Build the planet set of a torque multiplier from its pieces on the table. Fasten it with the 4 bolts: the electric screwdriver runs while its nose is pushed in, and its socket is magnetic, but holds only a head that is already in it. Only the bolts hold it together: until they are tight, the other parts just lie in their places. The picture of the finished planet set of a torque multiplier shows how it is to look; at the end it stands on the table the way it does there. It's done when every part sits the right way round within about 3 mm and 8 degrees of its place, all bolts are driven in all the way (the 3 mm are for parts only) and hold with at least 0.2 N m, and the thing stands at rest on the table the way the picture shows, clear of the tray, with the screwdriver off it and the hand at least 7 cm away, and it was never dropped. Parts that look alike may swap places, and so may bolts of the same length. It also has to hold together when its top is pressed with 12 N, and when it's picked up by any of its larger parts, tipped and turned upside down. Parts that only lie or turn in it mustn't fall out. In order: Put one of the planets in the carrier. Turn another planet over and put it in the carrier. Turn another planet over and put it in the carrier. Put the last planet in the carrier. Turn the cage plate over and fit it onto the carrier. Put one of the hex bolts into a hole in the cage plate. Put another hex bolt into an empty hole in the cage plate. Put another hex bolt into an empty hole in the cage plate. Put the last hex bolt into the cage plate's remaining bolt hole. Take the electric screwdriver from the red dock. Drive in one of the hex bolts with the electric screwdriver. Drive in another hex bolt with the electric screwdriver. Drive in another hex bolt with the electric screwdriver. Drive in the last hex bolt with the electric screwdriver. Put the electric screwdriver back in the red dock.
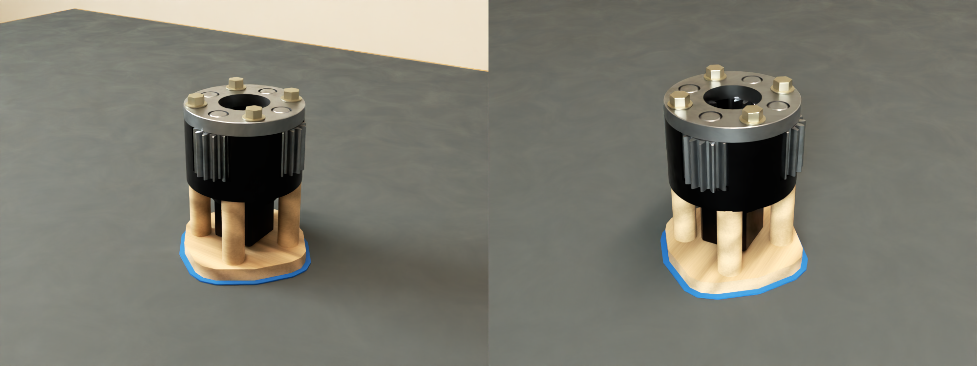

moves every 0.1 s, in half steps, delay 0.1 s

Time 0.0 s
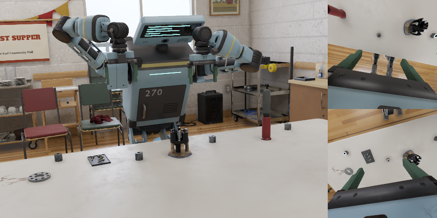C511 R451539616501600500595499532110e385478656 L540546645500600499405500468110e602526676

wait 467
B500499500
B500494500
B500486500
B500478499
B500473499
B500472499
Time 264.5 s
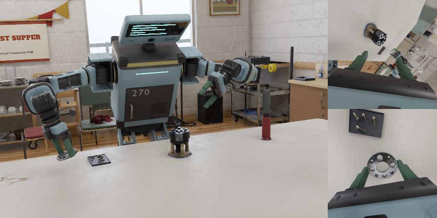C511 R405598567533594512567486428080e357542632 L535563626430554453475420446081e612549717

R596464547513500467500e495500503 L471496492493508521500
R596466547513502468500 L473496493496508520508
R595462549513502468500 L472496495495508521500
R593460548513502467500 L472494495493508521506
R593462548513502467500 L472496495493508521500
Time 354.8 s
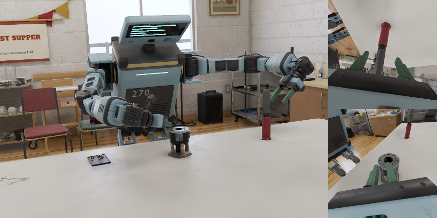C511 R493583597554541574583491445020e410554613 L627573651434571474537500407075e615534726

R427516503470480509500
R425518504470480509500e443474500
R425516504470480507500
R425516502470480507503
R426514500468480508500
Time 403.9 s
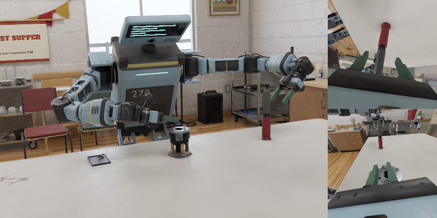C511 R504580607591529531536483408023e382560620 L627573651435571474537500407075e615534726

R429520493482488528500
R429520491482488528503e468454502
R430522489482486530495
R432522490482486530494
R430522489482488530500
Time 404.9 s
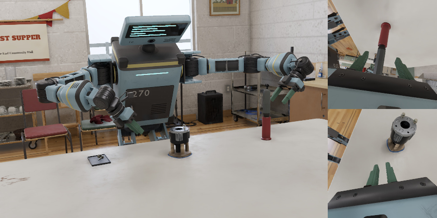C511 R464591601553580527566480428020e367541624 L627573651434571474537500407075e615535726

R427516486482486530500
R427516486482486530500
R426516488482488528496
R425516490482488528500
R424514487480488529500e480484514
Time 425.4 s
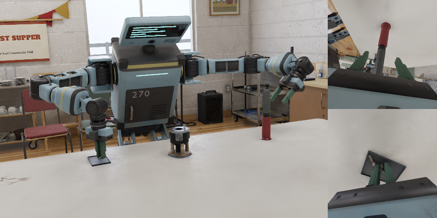C511 R427612597500600500586500450013e359540630 L627573651435571474537500407075e615535726

R530458504514502490500
R547464503522504484500
R560470503528506480500
R569476502530506479500
R571476503529506478500
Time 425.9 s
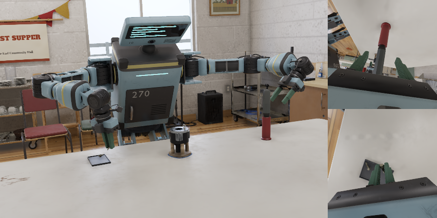C511 R440603598515597521584498446013e366540625 L627573651435571474537500407075e615535726

R572474505529506478500e540504475
R568472504529506478500
R568472504529506478500
R570472505530506479500
R569472502530506479500
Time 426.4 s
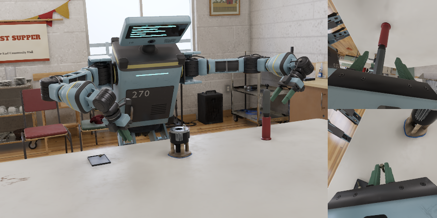C511 R460595599536582545581497441013e377543618 L627573651435571474537500407075e615535726

R568472500528506480500
R568470500528506480500
R567470501529506478500
R566470503529508478500
R566470503530506479500e547520491
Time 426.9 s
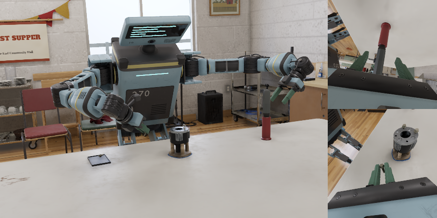C511 R477588599551560561577499436013e388548615 L627573651435571474537500407075e615535726

R567468501530506479500
R568468500529506478500
R563470500528506480500
R561476501528506480500
R553486499523506482500
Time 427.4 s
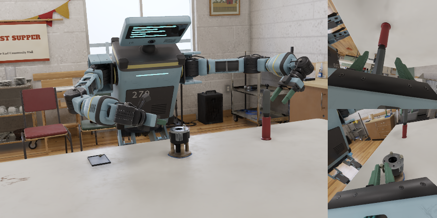C511 R497578599565527571573502432013e405556613 L627573651435571474537500407075e615535726

R543500498516504489500
R530512498508502494500
R522524499
R513524498
hold
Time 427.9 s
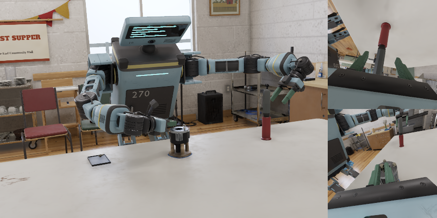C511 R504582599567517572572504431013e414561614 L627573651435571474537500407075e615535726

hold
hold
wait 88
R500502500
R500504500
R498508499
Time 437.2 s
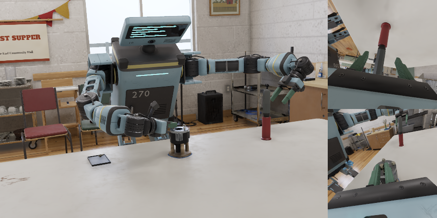C511 R504582599567518572572504431013e414561614 L627573651435571474537500407075e615535726

R498508499
R500508500
R500508500
R500508500
hold
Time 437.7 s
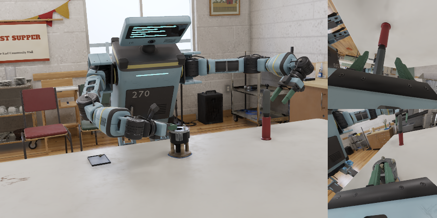C511 R504585599567518572572504431013e415562615 L627573651435571474537500407075e615535726

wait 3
R498500499
hold
hold
R500500500
hold
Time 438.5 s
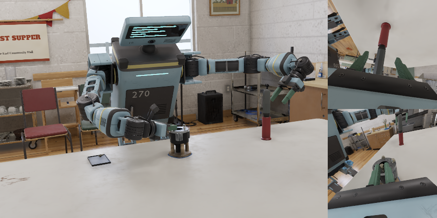C511 R504585599567518572572504431013e415562615 L627573651435571474537500407075e615535726

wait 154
R500500500500500500515
R500500500500500500510
hold
hold
R495492496
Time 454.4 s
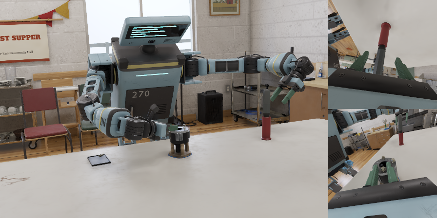C511 R504585599567518572572504431023e415562615 L627573651435571474537500407075e615535726

R485478487
R474472483503504503500
R468482487507508511500
R465494490513512519500
R470500494515516524500e448482499
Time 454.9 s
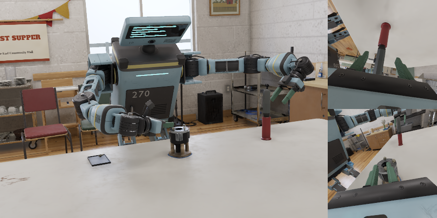C511 R498580596569519569569510428023e407560614 L627573651435571474537500407075e615535726

R472504495516518527500
R472508497516518527500
R469510498516518527503
R469510498516518527500
R471510499516518527497
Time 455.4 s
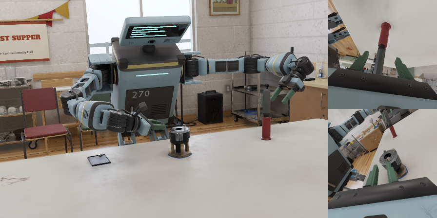C511 R490582595575527561550538422026e393555615 L627573651434571474537500407075e615535726

R468510500516516527500
R466510499516516527500
R466510499516518529500
R466510499516518527500
R466512501516518527500
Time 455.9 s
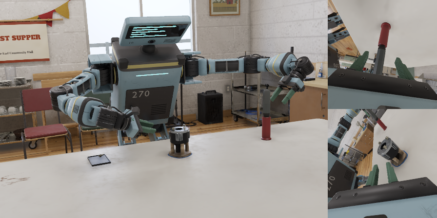C511 R481585594576538553524560423023e383550617 L627573651434571474537500407075e615535726

R468512502514516526503
R468510502516516527500
R468510502516518527497
R466510501516518527500
R464510501516516527500
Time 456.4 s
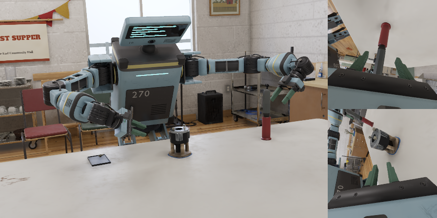C511 R472588595573549547494574433022e375545620 L627573651434571474537500407075e615535726

R465510499516516527500e481472506
R465508499516518527500
R464508501516518529500
R464508501514516528503
R466510501516516527500
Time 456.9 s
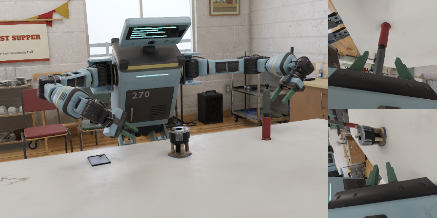C511 R462590595566561544464577448022e370538622 L627573651435571474537500407075e615535726

R468510502516518527500
R466510501516518527496
R466510501516516527500
R466510501516516527500
R466508501516518527500
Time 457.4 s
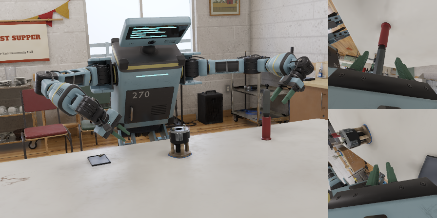C511 R454593595558569544440572466021e368535623 L627573651435571474537500407075e615535726

R465508503516518527500
R465510503516516527500
R465510503516518527500
R465508505516518529500
R462508506516516529500e499484502
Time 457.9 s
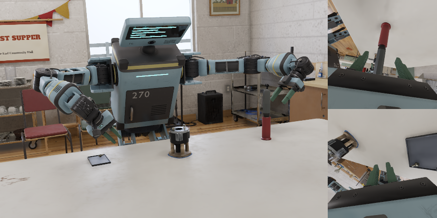C511 R443596596546576546417556492021e366532624 L627573651435571474537500407075e615535726

R463506504516516527500
R463508502516518527500
R465508503516518527500
R465508503516518527500
R465510503516516527500
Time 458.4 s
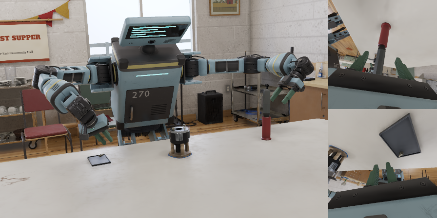C511 R433598597534578552406532514021e367529624 L627573651435571474537500407075e615535726

R467510504516516527500
R471508505516518527500
R477508505514516526500
R481518506512512521500
R482532509508508513500e500520500
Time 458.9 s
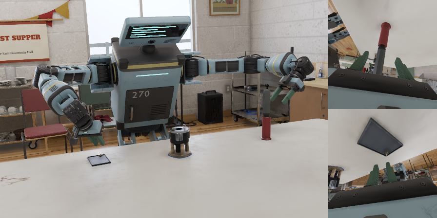C511 R425601598524577559405505532021e369529623 L627573651435571474537500407075e615535726

R487540513504504506500
R496540511
R503530509
R503512503
hold
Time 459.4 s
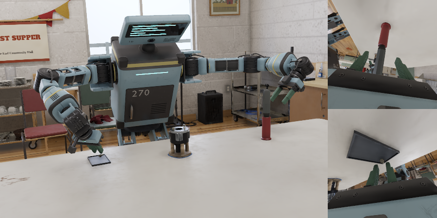C511 R423609601522576561406500534021e369534623 L627573651435571474537500407075e615534726

hold
hold
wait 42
R501506504
R503514509
R504516514
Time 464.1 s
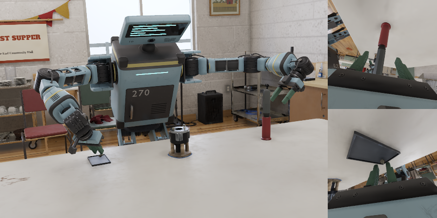C511 R423610601522577560406500534021e368534623 L627573651435571474537500407075e615534726

R502512511
R501510509
R502510507
R503506505
hold
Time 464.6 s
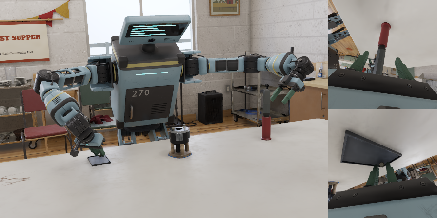C511 R424614604522576560406500534021e368535623 L627573651435571474537500407075e615534726

hold
R500500500500500500479
hold
hold
hold
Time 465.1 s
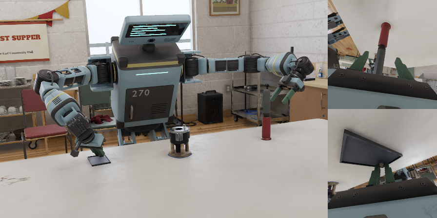C511 R424614604522576560406500534013e368535623 L627573651435571474537500407075e615534726

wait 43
R500498500
R502480501
R506462500497498501500
R522456503489498502500
R540462505477496505500
R556470504470496507500
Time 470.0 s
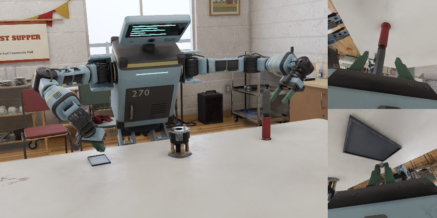C511 R428606605520581556406501533013e366530624 L627573651435571474537500407075e615534726

R566474503468496506500
R570476505466494506500e527460488
R572476505464494507500 Le501500498
R572476505464496507500
R570478507466496507500e550460483
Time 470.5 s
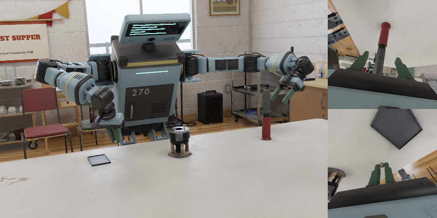C511 R446599606512595528404504527013e374521621 L627573651434571474537500407075e615534726

R571472503465494505500
R569474502466494507500
R569472502466496507500
R568474504464496507500
R568472504464494507500
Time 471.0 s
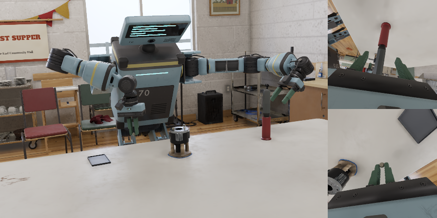C511 R465592607505600495403506522013e393508617 L627573651435571474537500407075e615534726

R568472504466494507500e590454501
R568470504464494507500
R568468504464494507500
R568468504466496507500
R571466503466496507500
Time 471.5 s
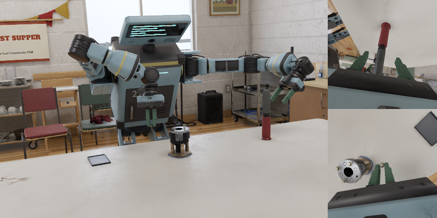C511 R484584608499592462401505514013e419498619 L627573651435571474537500407075e615534726

R569470502466494506500e595472530
R562478504468494506500
R549492504475496504500
R539508505487498502500
R526520505
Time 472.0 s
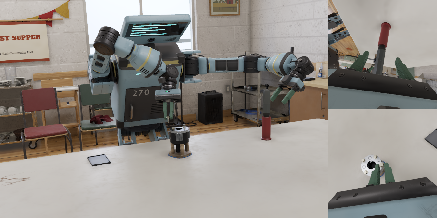C511 R501579609496579438400503509013e441495626 L627573651435571474537500407075e615534726

R516526503498500499500
R508518501
hold
hold
hold
hold
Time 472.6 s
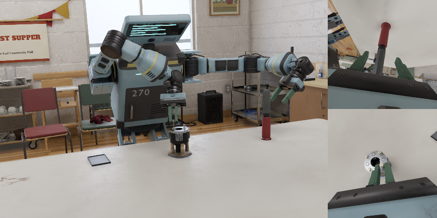C511 R504583610497578437400503509013e444498626 L627573651435571474537500407075e615534726

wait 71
R500502500
R500504500
R500508500
R500508500
R500508500
R500510500
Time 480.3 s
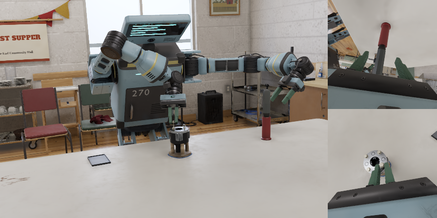C511 R504584610497578437400503509013e445499625 L627573651435571474537500407075e615534726

R500510500
R500508500
hold
R502502501
hold
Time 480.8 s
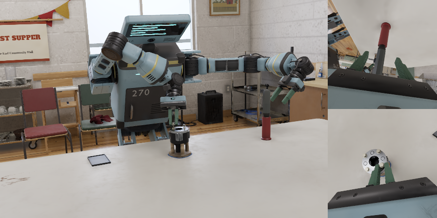C511 R504586610496578437400503509013e445500625 L627573651435571474537500407075e615534726

R500500500
hold
hold
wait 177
R500500500500500500514 L491500497
R500500500500500500510 L476500490
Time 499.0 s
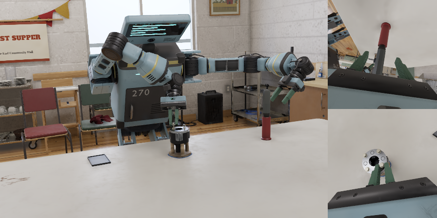C511 R504586610497578437400503509013e445500625 L627573651435571474537500407075e615534726

L461500485
L448500478
L448498480
L457498483
L467498487
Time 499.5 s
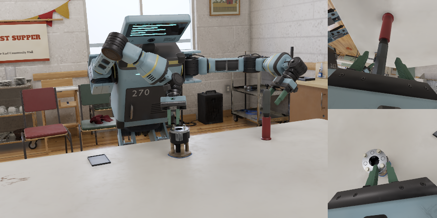C511 R504586610497578437400503509023e445500625 L615573646435571474537500407075e615534729

L470500490
L479500493
hold
hold
L500500500500500500460
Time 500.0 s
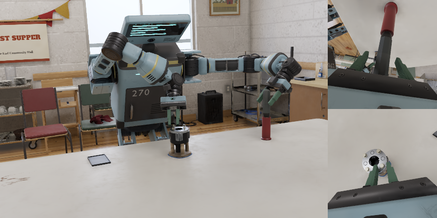C511 R504586610497578437400503509023e445500625 L609573644435571474537500407075e615534730

L498500499500500500460
L500500500500500500460
L500500500500500500460
L500500500500500500460
L501500498500500500468
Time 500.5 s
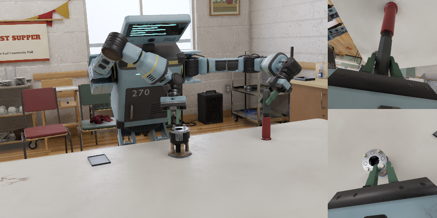C511 R504586610497578437400503509023e445500625 L609573644435571474537500407032e615534730

hold
hold
hold
hold
hold
hold
hold
hold
hold
hold
hold
L500500500
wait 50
R499494502 L501494498
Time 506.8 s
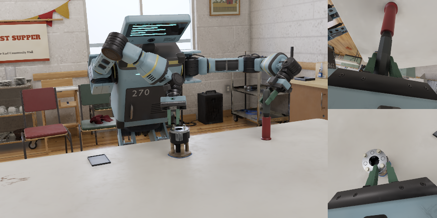C511 R504586610497578437400503509023e445500625 L609573644435571474537500407032e615534730

R499478508 L503474499
R490462509 L502450501
R463456498e452480492 L499428502
R434462482e423486478 L497414501e499474491
R416478467 L496406499
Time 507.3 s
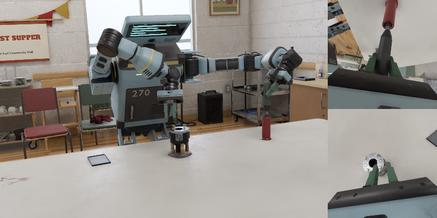C511 R496577609496578437400503509023e435495623 L610558644435571474537500407032e615531729

R410492461e398510472 L492408497
R405498457 L486418497
R403496455e382530481 L470428490
R403496457499500502500 L438454477e498482489
R406498460e386530502 L408482465
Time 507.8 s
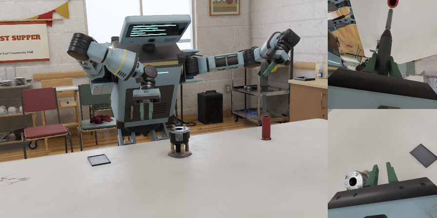C511 R470576598496578437400503509023e404499618 L602538641435571474537500407032e614525725

R412496460e384544505 L398492464e498492487
R419498466 L396496465
R441494476 L399490462
R464500488 L403496461
R485500493 L406498460e491486459
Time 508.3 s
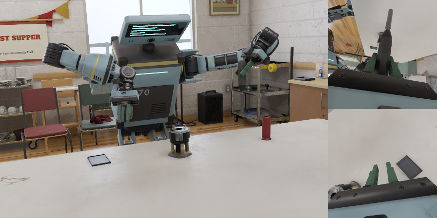C511 R452575590496578437400503509023e381507621 L574537631435571474537500407032e613523718

L401498460
L400496460499500502500
L400498460e479486444
L400494460
L397492461
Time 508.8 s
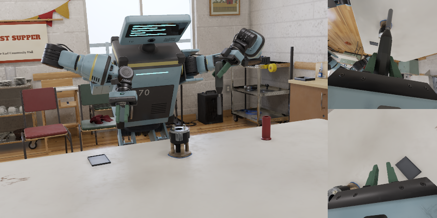C511 R451575590496578437400502509023e380508622 L546537620434571474537500407032e608519704

L399490462
L402498465e463476439
L402498465
L410500466
L425510471
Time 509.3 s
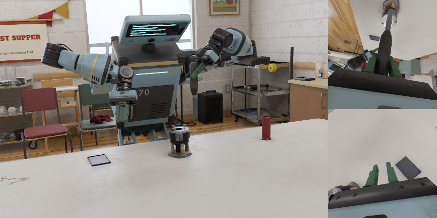C511 R451575589496578437400502509023e381507622 L519536610434571474537500407032e597514687

L448516478
L474526489
L493528496
L500516500e502502501
hold
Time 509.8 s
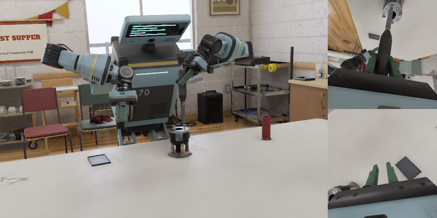C511 R451575589496578437400502509023e381507622 L511542607434570474537500407032e594515682

hold
L502500501
hold
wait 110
L501502503
L503506503
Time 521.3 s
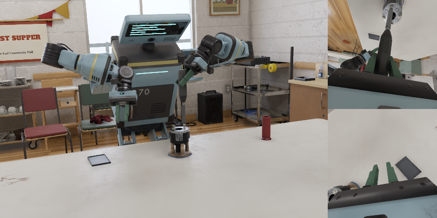C511 R451575589496578437400502509023e381506622 L511542607434570473537500407032e594515682

L504510501
L500512500
L500514500
L500516500
hold
